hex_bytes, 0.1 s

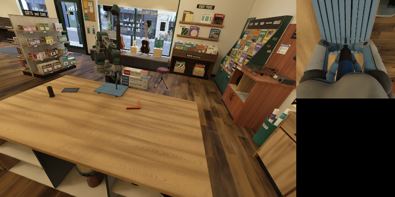R -293 538 1266, -1 100 2, 85 0 53, 25, tips 0 -23 156, 23 0 155, 0 22 156, -21 0 156. Base. Camera 695, 5 51 86, 99 -10 0

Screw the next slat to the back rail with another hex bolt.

8028037BB800800800EF3800800800800800800800800800800800800800800800
